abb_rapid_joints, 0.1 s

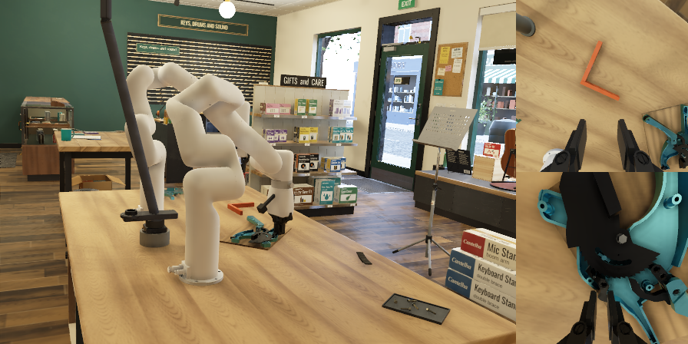R joints -82 -37 115 127 48 46 164, 441 -67 805, 1 -1 -100, -31 95 -1, 14. L joints 29 -19 -27 139 -10 59 -142, 432 330 961, 0 0 -100, 50 -87 0, 41. Camera -349 -1552 1293, 42 89 -17, 91 -41 6
T_ROB_R: MoveAbsJ [-81.9,-37.0,115.3,126.8,47.8,46.4,163.8], vmax, fine, tool0;
T_ROB_R: g_MoveTo 14.0;
T_ROB_L: MoveAbsJ [29.0,-19.1,-27.3,138.7,-10.0,59.0,-141.9], vmax, fine, tool0;
T_ROB_L: g_MoveTo 40.5;

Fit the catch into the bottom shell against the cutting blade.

T_ROB_R: g_MoveTo 26.1;
